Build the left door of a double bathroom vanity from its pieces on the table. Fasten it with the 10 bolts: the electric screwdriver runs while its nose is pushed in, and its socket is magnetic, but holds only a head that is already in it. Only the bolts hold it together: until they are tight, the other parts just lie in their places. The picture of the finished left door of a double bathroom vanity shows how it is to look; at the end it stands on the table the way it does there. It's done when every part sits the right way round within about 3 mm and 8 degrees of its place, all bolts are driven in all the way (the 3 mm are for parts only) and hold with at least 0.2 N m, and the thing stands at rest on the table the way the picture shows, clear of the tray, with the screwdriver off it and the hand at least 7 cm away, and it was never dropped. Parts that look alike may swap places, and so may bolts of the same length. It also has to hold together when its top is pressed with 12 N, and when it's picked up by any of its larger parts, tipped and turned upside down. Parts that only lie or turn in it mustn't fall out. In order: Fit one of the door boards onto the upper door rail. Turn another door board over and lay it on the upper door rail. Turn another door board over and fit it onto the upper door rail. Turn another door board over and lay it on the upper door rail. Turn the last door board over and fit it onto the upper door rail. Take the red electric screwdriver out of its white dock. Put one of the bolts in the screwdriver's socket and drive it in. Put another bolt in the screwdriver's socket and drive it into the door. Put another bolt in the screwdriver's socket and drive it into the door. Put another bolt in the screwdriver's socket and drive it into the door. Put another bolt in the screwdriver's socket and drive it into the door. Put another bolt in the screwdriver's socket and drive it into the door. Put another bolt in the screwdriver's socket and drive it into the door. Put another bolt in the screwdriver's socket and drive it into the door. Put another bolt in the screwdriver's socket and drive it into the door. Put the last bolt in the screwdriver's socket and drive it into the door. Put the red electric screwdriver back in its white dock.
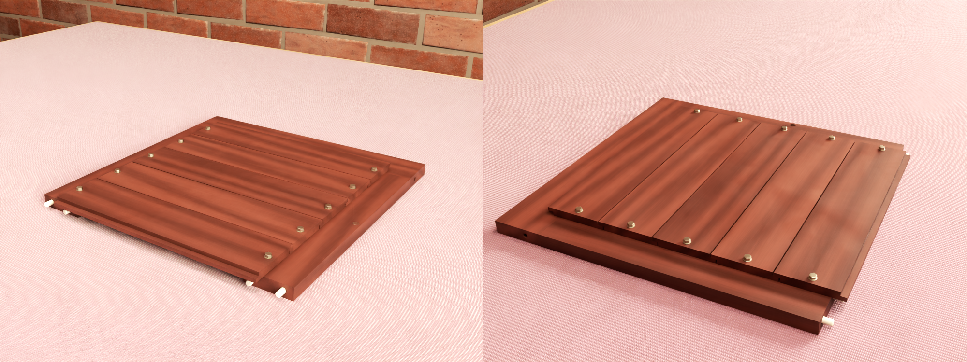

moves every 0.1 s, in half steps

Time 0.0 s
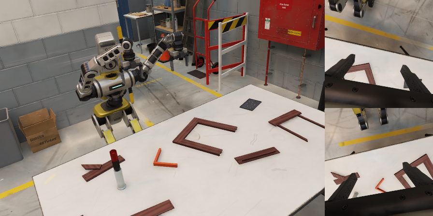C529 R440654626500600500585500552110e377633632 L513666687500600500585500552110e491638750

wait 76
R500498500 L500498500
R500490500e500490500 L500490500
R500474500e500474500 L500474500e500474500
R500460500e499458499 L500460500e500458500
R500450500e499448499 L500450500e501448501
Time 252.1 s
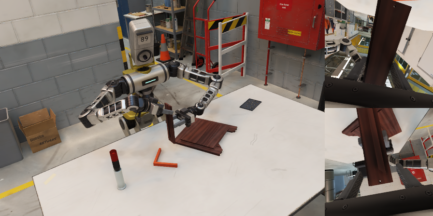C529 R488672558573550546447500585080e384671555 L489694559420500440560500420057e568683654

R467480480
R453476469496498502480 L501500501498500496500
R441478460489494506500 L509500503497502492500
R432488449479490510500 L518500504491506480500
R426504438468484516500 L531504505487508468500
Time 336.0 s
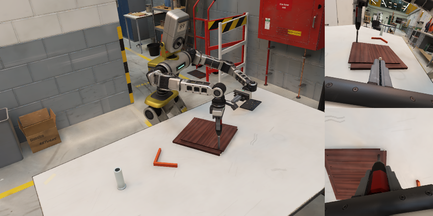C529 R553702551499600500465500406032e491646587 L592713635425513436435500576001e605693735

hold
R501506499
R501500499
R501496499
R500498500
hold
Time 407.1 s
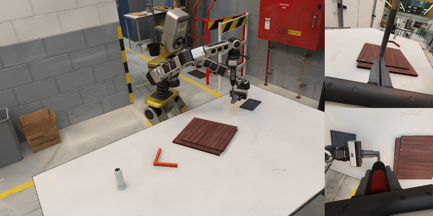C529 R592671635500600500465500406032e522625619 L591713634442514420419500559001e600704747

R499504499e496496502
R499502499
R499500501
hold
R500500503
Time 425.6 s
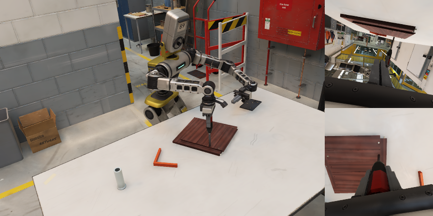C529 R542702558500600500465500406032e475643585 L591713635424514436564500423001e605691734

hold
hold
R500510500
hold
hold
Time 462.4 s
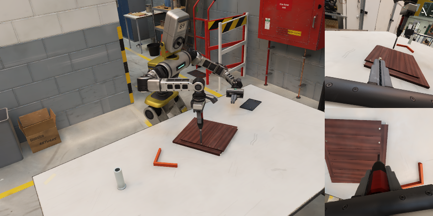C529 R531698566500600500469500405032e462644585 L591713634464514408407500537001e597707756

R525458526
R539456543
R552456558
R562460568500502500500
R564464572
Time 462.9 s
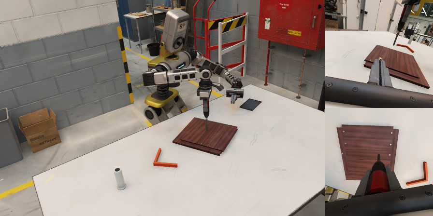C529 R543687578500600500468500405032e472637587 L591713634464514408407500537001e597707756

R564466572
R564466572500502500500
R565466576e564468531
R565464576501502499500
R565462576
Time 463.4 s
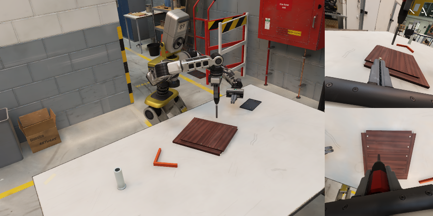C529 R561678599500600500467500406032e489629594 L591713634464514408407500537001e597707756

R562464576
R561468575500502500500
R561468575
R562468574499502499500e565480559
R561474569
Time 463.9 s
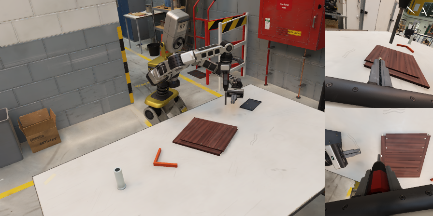C529 R579669619500600500465500406032e508624607 L591713634464514408407500537001e597707756

R555484564
R545498554
R536508546
R526514533 L500500500
R517516522
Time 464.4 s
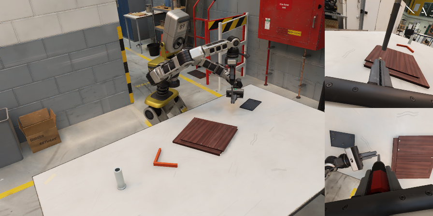C529 R590669633500600500465500406032e521625618 L592713634464514408407500537001e597707756

R512512511
R504508504
L500498500
hold
hold
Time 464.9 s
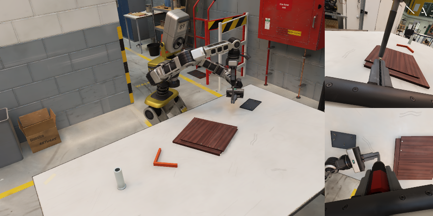C529 R592671635500600500465500406032e522626619 L592713634464514408407500537001e597707756

hold
hold
hold
R500498500
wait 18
R501502499
R501506499
R499504499
R496500502
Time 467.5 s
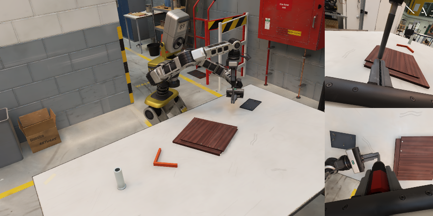C529 R592672634500600500465500406032e522627618 L592713634464514408407500537001e597707756

R497498503
R499500504
R503500503
hold
R500500500
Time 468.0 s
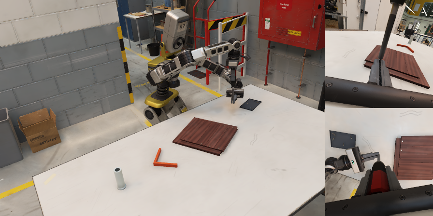C529 R592673635500600500465500406032e522627619 L592713634464514408407500537001e597707756

R500504500
R500508500
R501512501
R501514501
R501514501
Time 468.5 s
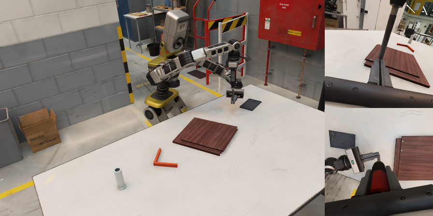C529 R592674635500600500465500406032e522627618 L592714634464515408407500537001e597707756

hold
R501508501
hold
R500502500
R500496500
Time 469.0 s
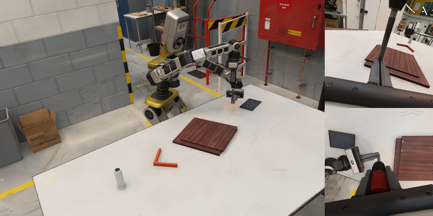C529 R592675635500600500465500406032e522627618 L592714634464515408407500537001e597707756

R500492500
hold
hold
hold
hold
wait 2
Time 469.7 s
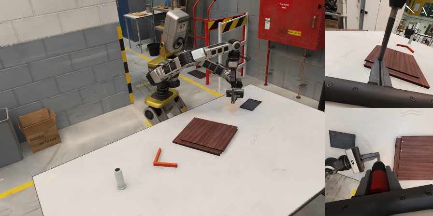C529 R592674635500600500465500406032e522627618 L592713634464514408407500537001e597707756

hold
L500500500500500500514
L500500500500500500511
hold
R500496500
L500502503
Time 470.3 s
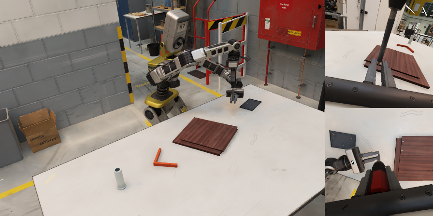C529 R592674635500600500465500406032e522627618 L592713634464514408407500537012e597707756

R499496499 L502500507
R491498495 L505500513501502496500
R478506485 L510500521503504486500
R465516472 L518502528506506473500
R450526460501500501500e451496450 L525508532512510459500
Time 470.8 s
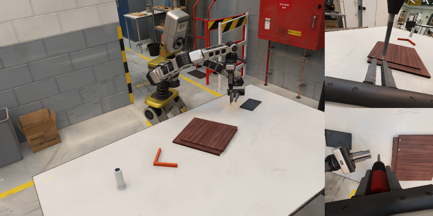C529 R586677631500600500465500406032e518627613 L595714640463523410409512540012e598704759

R435532452 L530512532514516447500
R430536446 L533514532517518442500
R430540446 L536516532517520439500
R431542453 L536518535518526440500
R438540460 L536520535520530442500
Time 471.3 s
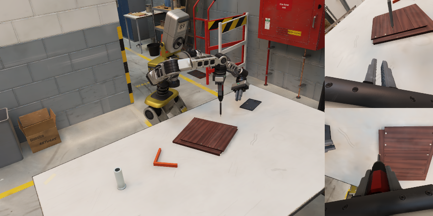C529 R568688617500600501465501406032e500629598 L604718648468556423438549561012e604693761

R454536470 L536520535521532443500
R468532481 L536522537521536446500
R484526490 L535522536523540450500
R494518497 L535520533523542453500e514468480
R499512499e501498501 L536520535524544454500
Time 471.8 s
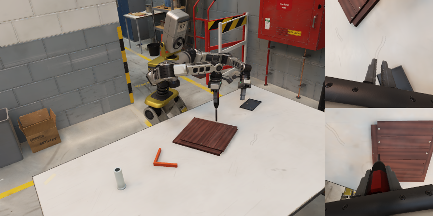C529 R562696613500600501465500406032e493633593 L614724658479582448492552585012e607684757

R500506500 L536520537527548457500
L535522536529550461500
L536522537530550465500
L536522537530552468500
L535520536531552474496
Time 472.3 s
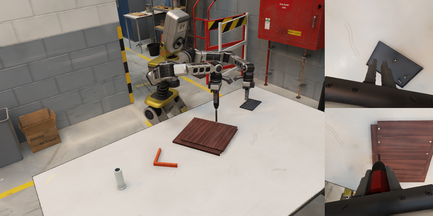C529 R562696613500600501465500406032e493632593 L624730668492598480548521585012e610678750

L532520533529548478500
L526516528525540482500
L519510518518528487500
L510506510510516493500
L504502504504506496500
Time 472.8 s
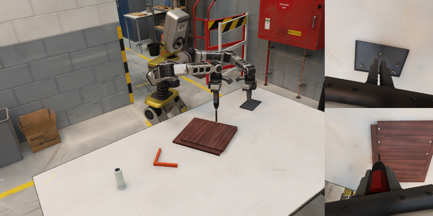C529 R562696613500600501465500406032e493632593 L630733674501600498571500570006e610676744

L501500501
L500500500
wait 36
R501500499 L500504500
R503504497 L500514500
R500506497 L500524500
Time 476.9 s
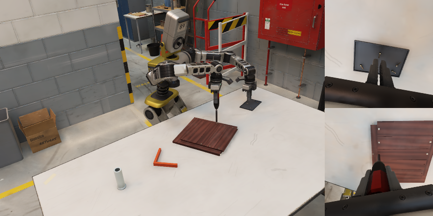C529 R562697613500600501465500406032e493633593 L630734674502600498571500570006e610677744

R496502502 L499532499
L497530500
R503498500 L499522501
R504500498 L500516500
R499500499 L500512500
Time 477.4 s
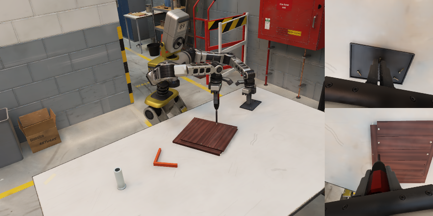C529 R562698613500600501465500406032e493633593 L630741674502600498571500570006e609680744

L500510500
R497500503 L501506499
R502500504 L501504499
R503500500
L500502500499500499494
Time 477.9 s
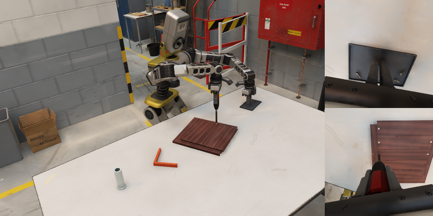C529 R562698613500600500465500406032e493633593 L630742674502600498571500570006e609680743

R497498500
hold
R501498501
R503500500
R500500497
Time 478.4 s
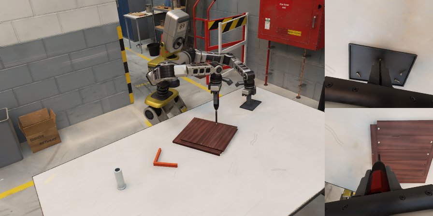C529 R562698613500600500465500406032e493633593 L630742673502600498571500570001e609680744

hold
R500500500
hold
R501500501
hold
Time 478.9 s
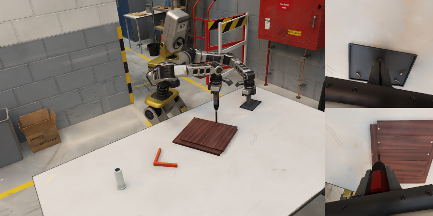C529 R562699613500600501465501406032e493633593 L630742673502600498571500570001e609680744

hold
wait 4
R500500500 L501496501
R500502500 L500490500500500503500
R499502499 L496478496497496506500
R500500497 L490468490495490509500
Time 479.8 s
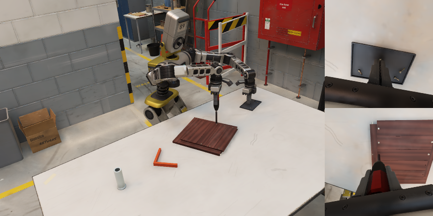C529 R562699613500600501465501406032e493634592 L629739673499600496570503572001e609679744

R499500499 L478462482489480517500
R499500501 L468460472485468527500
R500498503497500500500 L461460463482460536500
R502498504 L455462454480456541500
R503498500 L454464453481454546500
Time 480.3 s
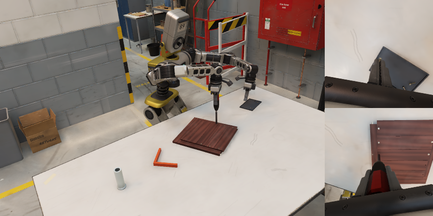C529 R562700613500600500465500406032e493633593 L619728663474594477536532588001e609680744

L454466453484456551500
R500498497 L454468453487458554500
R497498497 L457470453490460554500
R497498500 L457472453494462555500
R497498503 L454474453496466557500
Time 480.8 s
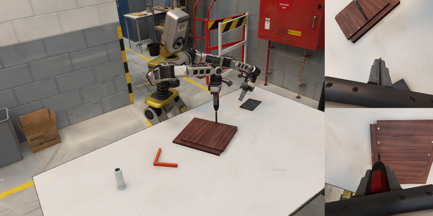C529 R561700613500600500465500406032e493634592 L607720650445569454480543588001e608686742

R500498503 L454478456497470561500
R503498503 L458478457499472562500
R504500498 L461480457503476564500
R503498497 L461480457503480564500
R501498496 L465484461503484558500
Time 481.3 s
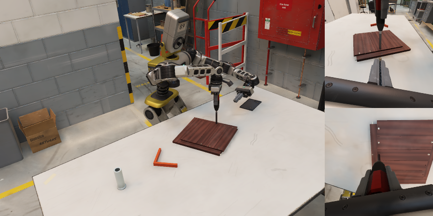C529 R562700613499600500465500406032e494634593 L595714639427531439441517579001e604696737

R498498496 L471488467504488551500
R499500499 L478492476504492537500
R501502501499500499500 L486496486502496521500
R501502501 L494498494500498508500
hold
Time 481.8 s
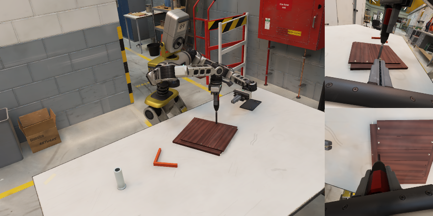C529 R562700613499600500465500406032e494634592 L591713634425514436435500576001e600702734

L500500500500500500500
hold
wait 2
R500504500
R500510500
R500514500
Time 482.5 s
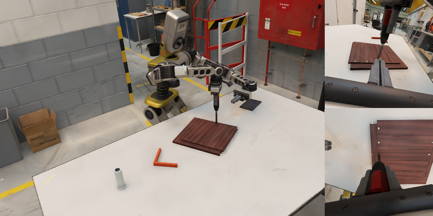C529 R562701613500600500465500406032e494634592 L591713634425514436435500576001e600702734

R500512500
R500510500
hold
hold
hold
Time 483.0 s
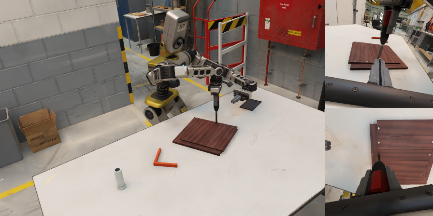C529 R562701613500600500465500406032e494634592 L591713634425514436435500576001e600702734

hold
R500510500
hold
hold
hold
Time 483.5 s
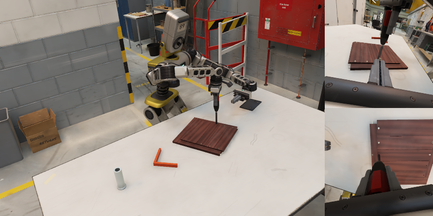C529 R562701613500600500465500406032e494634592 L591713634425514436435500576001e600702734

R499510499
hold
hold
hold
hold
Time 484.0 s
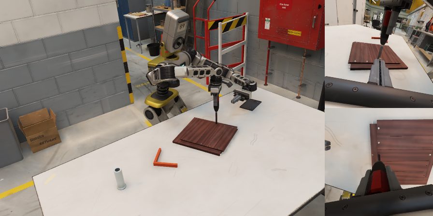C529 R562701613500600500465500406032e494635592 L591713634425514436435500576001e600702734

hold
R500510500
hold
R500510500
hold
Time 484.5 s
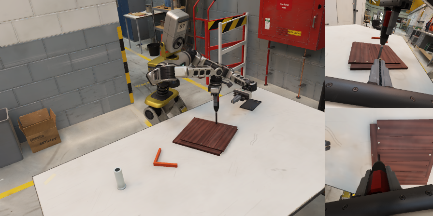C529 R562702613500600500465500406032e494635592 L591713634425514436435500576001e600702734

R500510500
hold
hold
hold
hold
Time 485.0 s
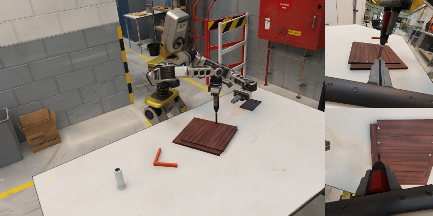C529 R562702613500600500465500406032e494635592 L591713634425514436435500576001e600702734

R499510499
hold
hold
R500510500
hold
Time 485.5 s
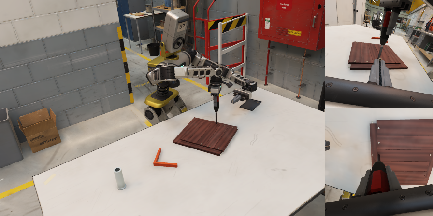C529 R562702613500600500465500406032e494635592 L591713634425514436435500576001e600702734

R500510500
hold
R500510500
hold
hold
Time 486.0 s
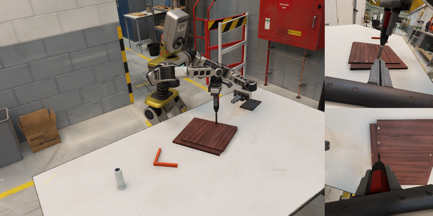C529 R562702613500600500465500406032e494635592 L591713634425514436435500576001e600702734

hold
hold
hold
hold
hold
